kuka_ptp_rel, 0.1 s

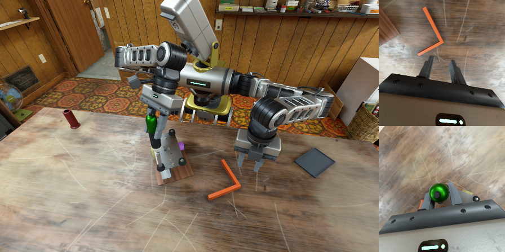R joints 122 3 -88 64 -90 102 -101, 522 -4 281, 44 -15 -88, -34 -94 -1, 31. L joints 112 52 -90 90 -76 106 -140, 460 280 171, 0 0 -100, 0 100 0, 39. Torso joints 226. Base. Camera 822 219 635, -69 -26 -68, -34 94 -1

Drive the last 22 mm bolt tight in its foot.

R: PTP_REL {A1 -0.08, A2 0.08, A3 -0.04, A4 0.04, A5 -0.05, A6 -0.08, A7 -0.04}
R: GRIP(0.5)
